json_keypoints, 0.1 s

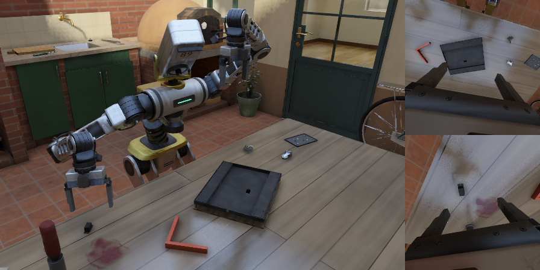R 232 -504 101, 21 -9 -97, 62 78 6, 110. L 338 42 432, 0 0 -100, 0 100 0, 110. Base. Camera 1073 -831 748, -65 63 -43, 70 72 1
{"right": {"points": [207.0, -493.5, 218.2, 192.0, -554.8, 97.2, 272.5, -453.0, 105.5]}, "left": {"points": [338.9, 41.9, 551.7, 338.4, 107.0, 431.7, 338.2, -23.0, 431.6]}, "base": [0.0, 0.0, 0.000]}

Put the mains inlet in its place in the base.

{"right": {"points": [200.6, -496.9, 222.8, 180.8, -561.3, 104.1, 268.2, -465.2, 108.6]}, "left": {"points": [339.3, 42.3, 551.5, 338.8, 107.4, 431.5, 338.6, -22.6, 431.4]}, "base": [-0.2, 0.0, 0.000]}
